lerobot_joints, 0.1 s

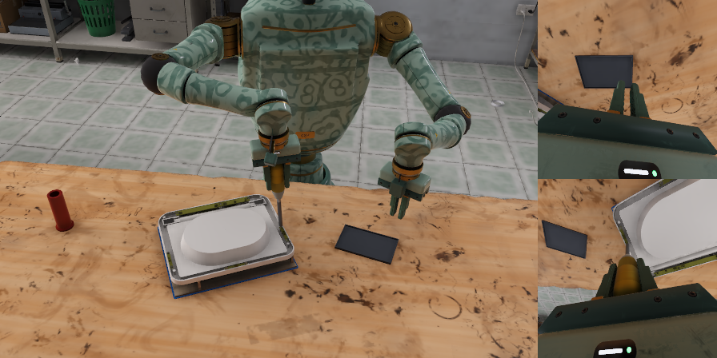R joints 105 31 -97 98 127 -99 92, 499 -108 197, -2 7 -100, 8 -99 -7, 33. L joints 63 29 -49 92 112 -140 61, 532 189 122, 0 0 -100, 64 77 0, 11. Torso joints 283. Base. Camera 1461 -178 937, -80 4 -60, 5 100 0
{"right_j1.pos": 105.1, "right_j2.pos": 30.6, "right_j3.pos": -96.6, "right_j4.pos": 97.9, "right_j5.pos": 127.1, "right_j6.pos": -98.7, "right_j7.pos": 92.0, "right_grip.pos": 30, "left_j1.pos": 63.4, "left_j2.pos": 28.7, "left_j3.pos": -49.1, "left_j4.pos": 92.1, "left_j5.pos": 111.7, "left_j6.pos": -140.4, "left_j7.pos": 60.5, "left_grip.pos": 10, "t1.pos": 283.5, "forward.pos": 0.0, "left.pos": 0.0, "turn_left.pos": 0.0}

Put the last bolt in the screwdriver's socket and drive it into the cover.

{"right_j1.pos": 106.1, "right_j2.pos": 28.9, "right_j3.pos": -97.7, "right_j4.pos": 97.9, "right_j5.pos": 127.4, "right_j6.pos": -99.9, "right_j7.pos": 93.7, "right_grip.pos": 0, "left_j1.pos": 63.4, "left_j2.pos": 28.8, "left_j3.pos": -49.1, "left_j4.pos": 92.2, "left_j5.pos": 111.8, "left_j6.pos": -140.4, "left_j7.pos": 60.5, "left_grip.pos": 10, "t1.pos": 283.5, "forward.pos": 0.0, "left.pos": 0.0, "turn_left.pos": 0.0}
